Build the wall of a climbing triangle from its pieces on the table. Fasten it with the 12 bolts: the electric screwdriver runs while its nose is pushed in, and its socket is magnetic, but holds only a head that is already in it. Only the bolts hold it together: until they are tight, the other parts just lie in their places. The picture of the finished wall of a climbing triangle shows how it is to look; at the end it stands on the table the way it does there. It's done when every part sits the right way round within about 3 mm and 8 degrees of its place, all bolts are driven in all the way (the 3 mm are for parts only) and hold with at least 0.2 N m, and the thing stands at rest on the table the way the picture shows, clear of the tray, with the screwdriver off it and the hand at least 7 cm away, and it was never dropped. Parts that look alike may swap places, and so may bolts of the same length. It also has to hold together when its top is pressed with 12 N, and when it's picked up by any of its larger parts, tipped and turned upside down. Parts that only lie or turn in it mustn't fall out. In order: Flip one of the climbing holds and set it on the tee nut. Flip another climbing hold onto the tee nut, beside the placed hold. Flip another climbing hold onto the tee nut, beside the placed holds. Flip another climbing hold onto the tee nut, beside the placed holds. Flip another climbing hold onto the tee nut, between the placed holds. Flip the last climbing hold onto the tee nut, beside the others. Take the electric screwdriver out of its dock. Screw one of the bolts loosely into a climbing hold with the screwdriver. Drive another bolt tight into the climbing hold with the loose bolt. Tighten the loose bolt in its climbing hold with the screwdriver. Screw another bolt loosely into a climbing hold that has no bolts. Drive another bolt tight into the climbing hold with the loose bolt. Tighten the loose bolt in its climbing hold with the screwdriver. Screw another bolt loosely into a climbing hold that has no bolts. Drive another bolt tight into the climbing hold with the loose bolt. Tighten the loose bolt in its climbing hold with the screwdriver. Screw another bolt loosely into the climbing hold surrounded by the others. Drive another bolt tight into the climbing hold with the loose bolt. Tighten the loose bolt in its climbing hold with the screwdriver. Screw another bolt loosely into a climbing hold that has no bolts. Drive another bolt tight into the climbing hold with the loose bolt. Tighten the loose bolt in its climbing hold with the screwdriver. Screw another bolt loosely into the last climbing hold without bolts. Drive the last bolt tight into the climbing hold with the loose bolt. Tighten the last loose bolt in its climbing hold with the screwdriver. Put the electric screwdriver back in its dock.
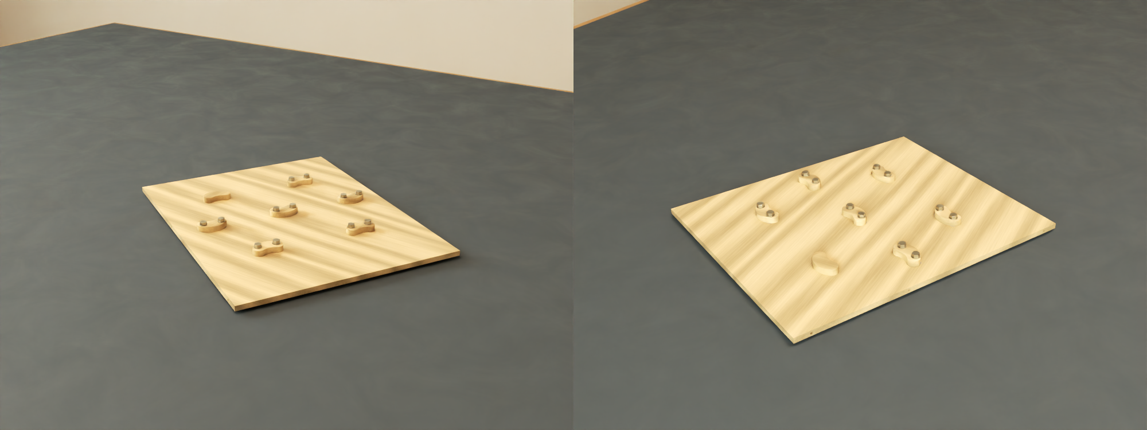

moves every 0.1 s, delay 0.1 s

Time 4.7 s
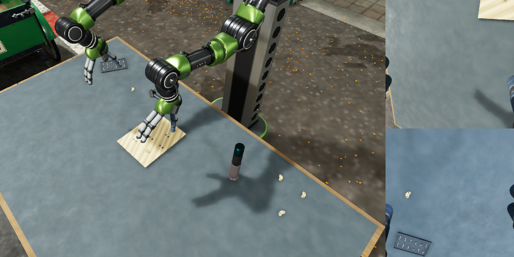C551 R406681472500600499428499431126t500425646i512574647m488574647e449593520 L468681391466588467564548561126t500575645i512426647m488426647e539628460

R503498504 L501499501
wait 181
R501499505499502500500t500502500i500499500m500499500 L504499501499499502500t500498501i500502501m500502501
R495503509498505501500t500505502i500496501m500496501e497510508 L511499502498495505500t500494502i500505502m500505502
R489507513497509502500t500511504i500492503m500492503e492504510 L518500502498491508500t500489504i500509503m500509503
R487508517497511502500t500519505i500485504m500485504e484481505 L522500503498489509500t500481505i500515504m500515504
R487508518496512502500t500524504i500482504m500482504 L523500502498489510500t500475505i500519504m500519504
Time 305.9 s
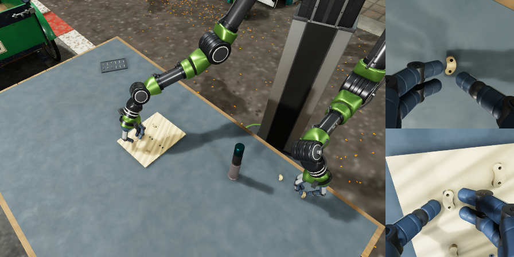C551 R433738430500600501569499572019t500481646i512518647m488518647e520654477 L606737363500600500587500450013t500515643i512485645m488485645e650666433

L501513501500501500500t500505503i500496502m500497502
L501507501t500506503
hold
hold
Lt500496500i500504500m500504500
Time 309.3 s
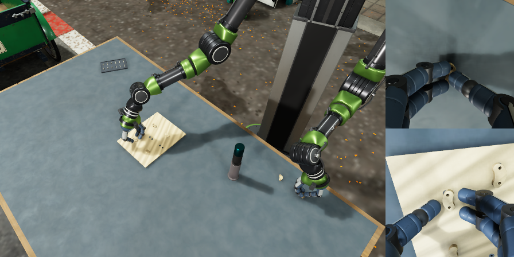C551 R433738430500600501569499572019t500481646i512518647m488518647e520654477 L606741363500600500586500449000t500507644i512492645m488493645e650666432

L502485502499499501500
L501479501498498503500
L500478502498496505500
L499480502497493508500
L498484501496491510500
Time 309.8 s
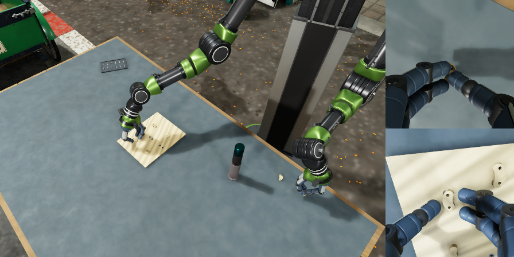C551 R433738430500600501569499572019t500481646i512518647m488518647e520654477 L606735364497600498587502452000t500507644i512492645m488493645e652667434

L498486501495489512500
L498488501495488512500
L498489501495488513500
L498488501495487514500
L498488501496486514500
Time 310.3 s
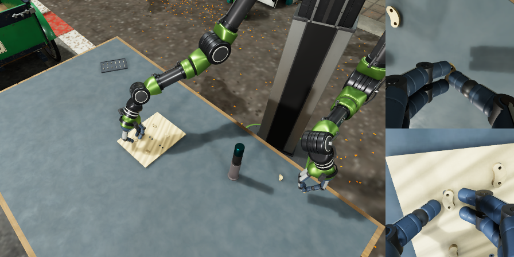C551 R433738430500600501569499572019t500481646i512518647m488518647e520654477 L604730364482598491593513464000t500507644i512492645m488493645e656668438

L497487501496485515500
L497486501497485515500
L496485501497484515500
L496485501497484515500
L496485502498483515500
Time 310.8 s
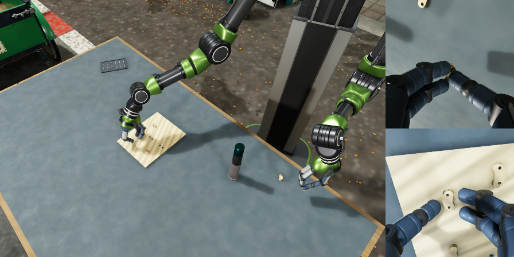C551 R433738430500600501569499572019t500481646i512518647m488518647e520654477 L602725364466592481594530482000t500507644i512492645m488493645e660669443

L495484502498483516500
L495484502499482516500
L495483501500481517500
L494482501501480517500
L494482501502479518500
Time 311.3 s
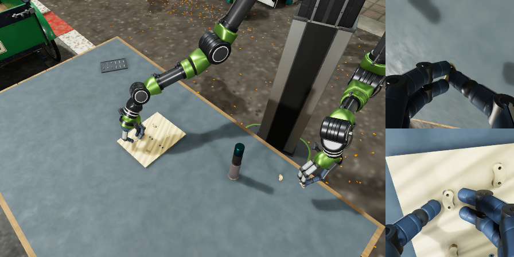C551 R433738430500600501569499572019t500481646i512518647m488518647e520654477 L599718364454583469587549504000t500507644i512492645m488493645e664669447

L493481501502479518500
L493480502503478518500
L493479502504478518500
L492477502505477518500
L491476502506477519500
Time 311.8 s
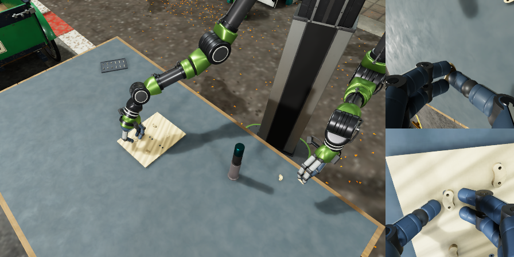C551 R433738430500600501569499572019t500481646i512518647m488518647e520654477 L596710364446573458568567529000t500507644i512492645m488493645e667669450

L491476502508476519500
L492476502509476519500
L491476502511476519500
L491475501512476519500
L490475501513476519500
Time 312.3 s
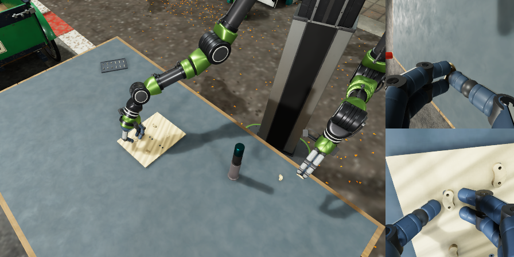C551 R433738430500600501569499572019t500481646i512518647m488518647e520654477 L592701364445565447536576554000t500507644i512492645m488493645e668669452

L490474501514477519500
L490474502515478518500
L490474502516478517500
L491474502517479517500
L491474501517480516500
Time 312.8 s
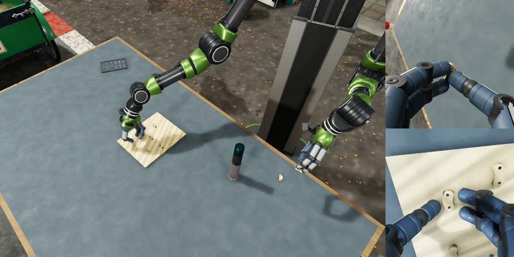C551 R433738430500600501569499572019t500481646i512518647m488518647e520654477 L587691364447563443499567574000t500507644i512492645m488493645e667669450

L491474501518481515500
R502497500 L490474500518483515500
R502492499500499500500 L490475501519484514500
R504488496501495502500 L490476501519485513500
R507484491502488504500 L491476501519486512500
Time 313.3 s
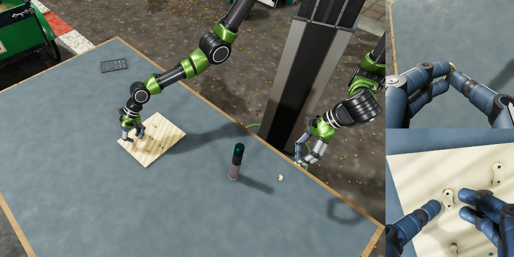C551 R434737430500600501569499572019t500481646i512518647m488518647e521654477 L583681364449566445468544584000t500507644i512492645m488493645e665669447

R513484485503479507500 L492477501519487511500
R518486477503470510500 L492477499519488510500
R523488470504464512500 L493478499520489509500
R526490465503459515500 L493479499520490509500
R527489461502457517500t500499500i500501500m500501500 L493480500519491508500
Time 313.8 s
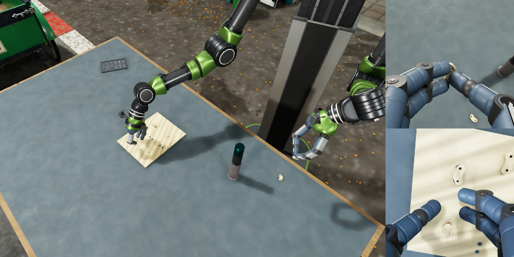C551 R438732422488599504542501591019t500481646i512518647m488518647e526657477 L579673364448572455449516584000t500507644i512492645m488493645e661669441

R529488458500456518500 L493481500519492507500
R530486456499456519500 L494481500518493506500
R530484454497457520500 L494481500518494506500
R532483453495458522500 L495482500518495505500
R535479451493458523500 L495482500518495505500
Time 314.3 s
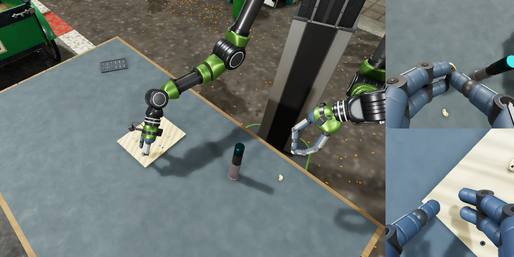C551 R449728405465593491484504599021t500480646i512518647m488518647e535661476 L576666365446578468440491579000t500507644i512492645m488493645e657667434

R539477451492459523500 L496483500518496504500
R542473452490460523500 L496484500518496503500
R545471453489462523500t500499500i500501500m500501500 L495484500517497503500
R547467454487464523500 L495485500517497502500
R548466456486465523500 L494485500517498502500
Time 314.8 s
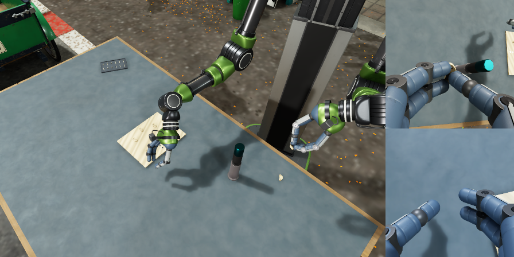C551 R463718385451577458436500576022t500480646i512519647m488519647e543664478 L574660365444581484437470571000t500507644i512492645m488493645e654665427

R550464460485467523500 L495486500517498502500
R551464463484469522500 L495486499517499501500
R552464468483470521500 L496486499517499501500
R553464472482472521500 L496485499516500500500
R553463476481473521500 L495486500516500500500
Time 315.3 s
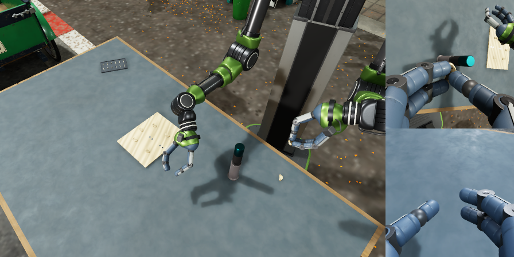C551 R482704369457551426411488544023t500479646i512519647m488519647e550666480 L572655365443582502436454561000t500507644i512492645m488493645e650663419

R554462480480474520500 L495487501516500499500
R556461483480475520500 L495488501517500499500
R557460486479476519500t500499500i500501500m500501500 L495488500517501499500
R558459490478477519500 L495488499517501499500
R557457494477478518500 L496488499517502498500
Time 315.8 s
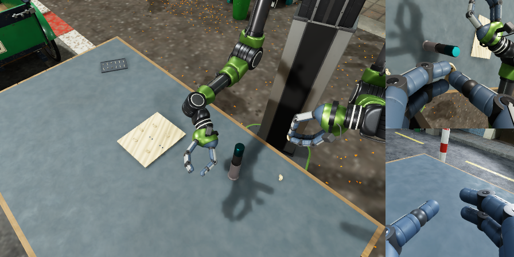C551 R504689361476519405406471518024t500479646i512520647m488520647e555667483 L570650365444580520435442549000t500507644i512492645m488493645e647660412

R557457499477479518500 L496488499517502498500
R556457503476480517500 L496488499517502498500
R557458507475481517500 L496489500517502498500
R556459511475482516500 L496489500517502497500
R556459516474482516500 L496490500517502497500
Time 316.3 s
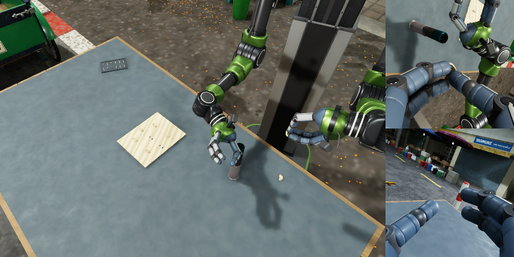C551 R526672360501486401413452505025t500478646i512520647m488520647e559668487 L568646365447575540434434537000t500507644i512492645m488493645e644656406

R554459520473483515500 L496490500518502496500
R553460524472484515500 L496490499518503496500
R550462527472485514500 L496490499518503496500
R547464529472486513500 L496491500518503496500
R542469528475487511500 L497492500516503496500
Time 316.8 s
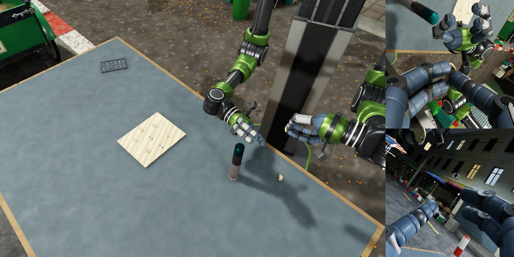C551 R547656368528456414423437507025t500478646i512520647m488520647e563669491 L566642365453566559432431523000t500507644i512492645m488493645e641651400

R534474524479490509500 L498494501514503497500
R525482518485493507500 L499495501510502498500
R515489511491496504500
hold
hold
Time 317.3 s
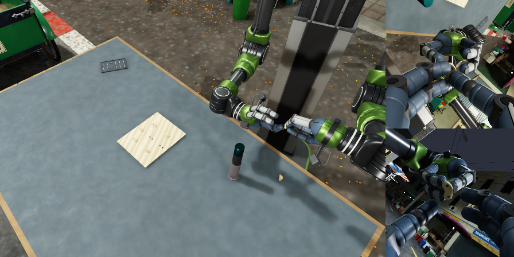C551 R559648376542442430429431514025t500478646i512520647m488520647e565669493 L565640366457557570430430514000t500507644i512492645m488493645e640649397

hold
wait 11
R501499500t500501500i500499500m500499500
R503496498
R505493495500499499500i500498500
R507490492t500505499i500496499m500497499
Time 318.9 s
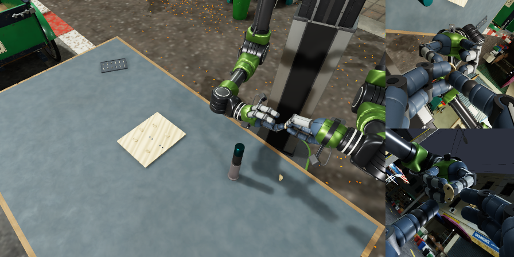C551 R559647376542442430429431515024t500479646i512520647m488520647e564669493 L565640366457557570430430514000t500507644i512492645m488493645e640648397

R509490490t500501500i500499500m500499500
R508491491t500501500m500499500
R506493493
R504494496
hold
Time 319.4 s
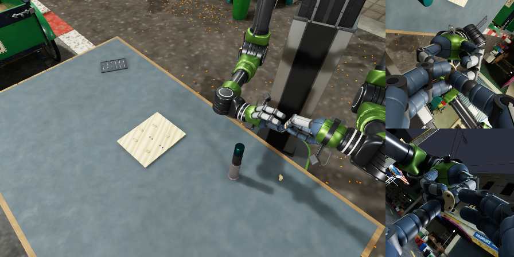C551 R562644372542441431428432514020t500481645i512518647m488518646e564669491 L565640366457557570430430514000t500507644i512492645m488493645e640648397

hold
hold
Rt500505500i500494500m500495500
hold
Rt500505500m500495500
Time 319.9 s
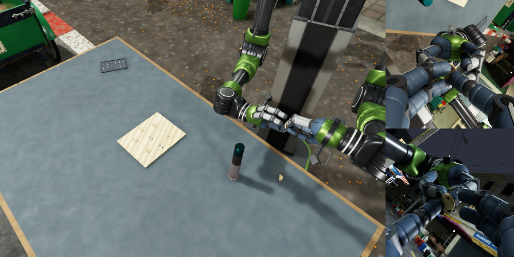C551 R562643371542441431428432514016t500483646i512516647m488516647e563669490 L565640366457557570430430514000t500507644i512492645m488493645e640648397

Rt500505500i500494500m500495500
Rt500505500i500494500m500495500
Rt500505500i500494500m500495500
Rt500500499i500494500m500495500
Rt500499500m500495500
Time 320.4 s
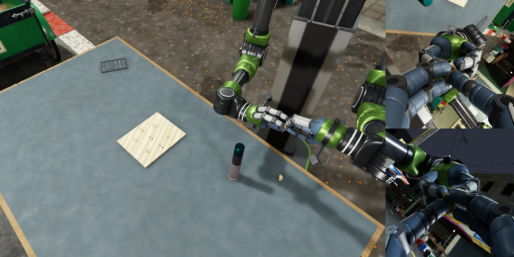C551 R562643371542441431428432514002t500489646i512508647m488509647e563669490 L565640366457557570430430514000t500508644i512493645m488493645e640648397

Rt500503499i500498499m500499499
R501499500t500507498i500497498m500498499
Rt500508498i500497498
Ri500496498m500498499
Rt500505498m500497499
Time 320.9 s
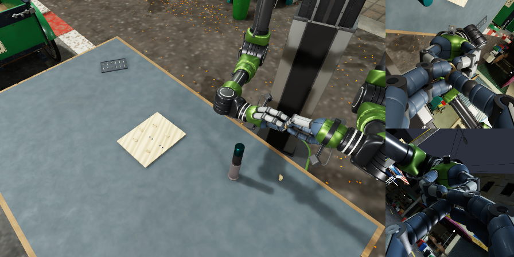C551 R562643371542441431428432514000t500493645i512506647m488507646e563669490 L565640365457557570430430514000t500508644i512493645m488493645e640648397

Ri500495497m500496498
Rt500506497i500494497
Rm500495498
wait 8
Lt500498499i500501500m500501500
Lt500505501i500495501m500495501
Lt500511501i500490501m500490501
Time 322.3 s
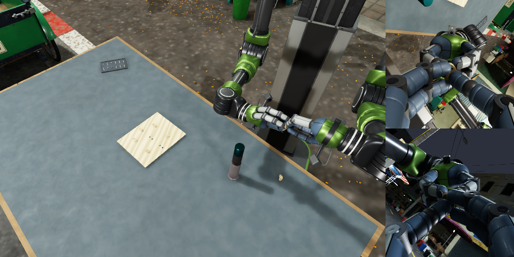C551 R562643371542441431428432514000t500493644i512506646m488507646e563669490 L565640365457557570430430514000t500508644i512492645m488493645e640648397

Lt500512502i500489502m500488502
Lt500512501i500491501
Lt500505501
Li500498500m500498500
Lt500501500i500498500m500498500
